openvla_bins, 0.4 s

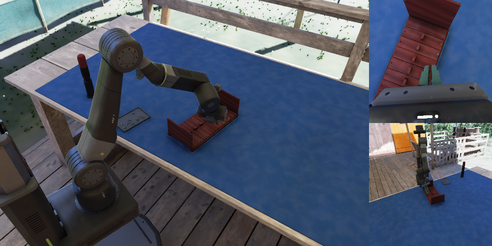R 132 -8 1318, 22 38 90, 94 17 -30, 6. Base. Camera 958, -2 -73 -68

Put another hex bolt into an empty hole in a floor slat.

137 140 134 135 128 138 0 128 128 128
